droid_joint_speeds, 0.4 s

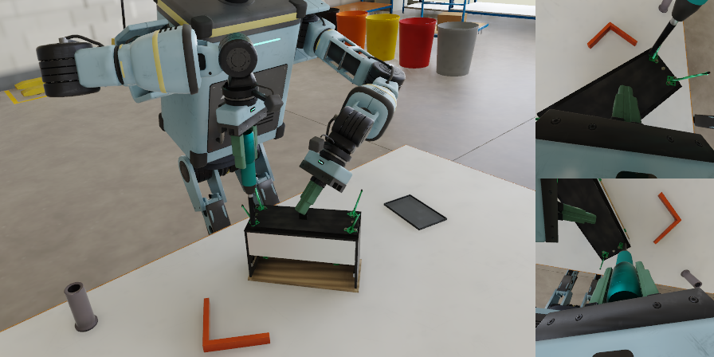R joints 128 51 -101 113 -77 90 35, 434 -244 315, -1 -1 -100, 42 -91 1, 36. L joints 87 7 -80 75 -89 56 -36, 488 -146 177, -7 -67 -74, -99 10 0, 0. Torso joints 469. Base. Camera 1143 -685 716, -72 50 -48, 60 80 -7

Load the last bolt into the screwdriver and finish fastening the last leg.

[0.00, 0.00, 0.00, 0.00, 0.00, 0.00, -0.01, 1.00, 0.00, 0.00, 0.00, 0.00, 0.00, 0.00, 0.00, 1.00, 0.000, 0.000, 0.000, 0.000]
